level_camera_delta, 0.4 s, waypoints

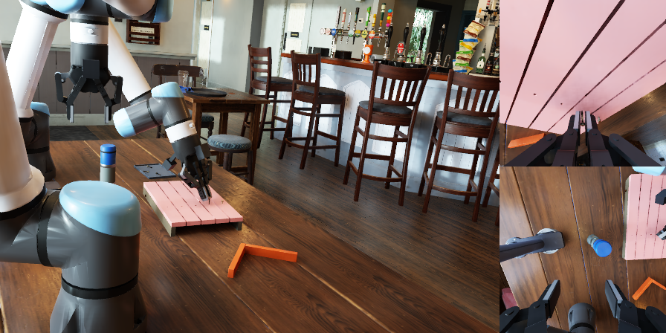R -330 196 1012, 0 100 0, 93 0 36, 64. L -83 408 1192, 43 89 -17, 48 -7 87, 6. Camera 1239, 3 27 96, 100 -10 0

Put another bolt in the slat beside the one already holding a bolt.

R500500500500500500499 L500503500501500500499
